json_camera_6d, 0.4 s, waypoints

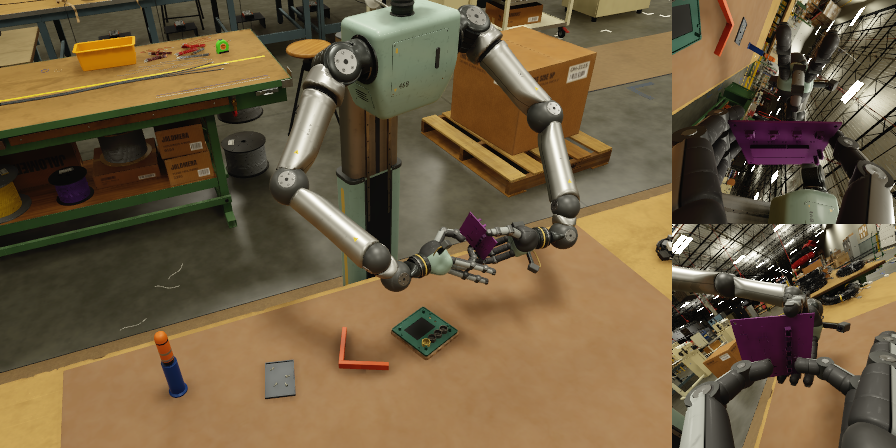R 346 52 1465, 86 -33 40, 48 78 -40, 21, tips 0 -20 129, 23 100 131, 0 19 131, -23 102 129. L 393 53 1487, -98 9 -20, 12 -51 -85, 100, tips 0 61 145, 23 -53 147, 0 -56 147, -23 -58 147. Base. Camera 1190, -5 -81 -59
{"right": {"position": [0.346, 0.052, 1.465], "rotation": [0.178, -0.539, -0.823, 0.484, 0.776, -0.404], "gripper": 0.021, "thumb": [0.000, -0.020, 0.129], "index": [0.023, 0.100, 0.131], "middle": [0.000, 0.019, 0.131], "ring": [-0.023, 0.102, 0.129]}, "left": {"position": [0.393, 0.053, 1.487], "rotation": [0.183, 0.852, -0.490, 0.123, -0.515, -0.849], "gripper": 0.100, "thumb": [0.000, 0.061, 0.145], "index": [0.023, -0.053, 0.147], "middle": [0.000, -0.056, 0.147], "ring": [-0.023, -0.058, 0.147]}, "base": [0.000, 0.000, 0.000]}

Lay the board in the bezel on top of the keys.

{"right": {"position": [0.346, 0.051, 1.465], "rotation": [0.178, -0.540, -0.823, 0.484, 0.776, -0.404], "gripper": 0.022, "thumb": [0.000, -0.020, 0.129], "index": [0.023, 0.103, 0.129], "middle": [0.000, 0.019, 0.131], "ring": [-0.023, 0.102, 0.129]}, "left": {"position": [0.379, 0.050, 1.480], "rotation": [0.172, 0.813, -0.556, 0.185, -0.581, -0.792], "gripper": 0.085, "thumb": [0.000, 0.051, 0.146], "index": [0.023, -0.051, 0.147], "middle": [0.000, -0.049, 0.148], "ring": [-0.023, -0.049, 0.148]}, "base": [0.000, 0.000, 0.000]}
